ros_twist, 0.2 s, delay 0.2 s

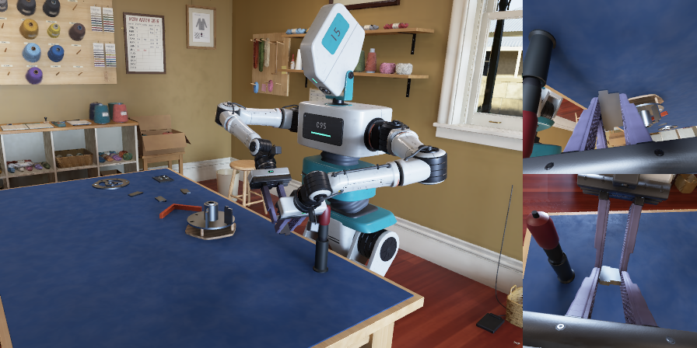R 445 152 162, 18 68 -71, 96 -26 0, 34. L 453 181 144, -19 -68 -71, 96 -26 0, 32. Base. Camera 1215 1081 622, -58 -78 -26, -81 59 3

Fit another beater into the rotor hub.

right_twist: {linear: {x: 0.000, y: 0.000, z: 0.000}, angular: {x: 0.00, y: 0.00, z: 0.00}}
right_gripper: {position: 0.022}
left_twist: {linear: {x: 0.000, y: 0.000, z: 0.000}, angular: {x: 0.00, y: 0.00, z: 0.00}}
left_gripper: {position: 0.062}
cmd_vel: {linear: {x: 0.000, y: 0.000}, angular: {z: 0.00}}
